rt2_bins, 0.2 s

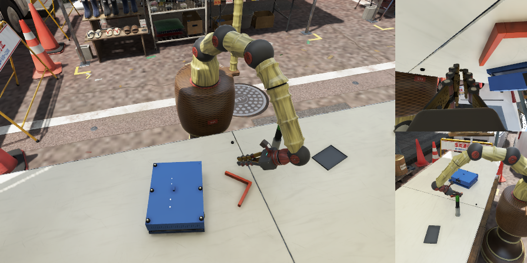R 568 44 58, -53 -58 -62, 73 -68 1, 6. Base. Camera 1221 -277 961, -70 13 -70, 22 98 -4

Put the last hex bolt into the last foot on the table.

0 95 136 125 151 108 127 248 128 128 128
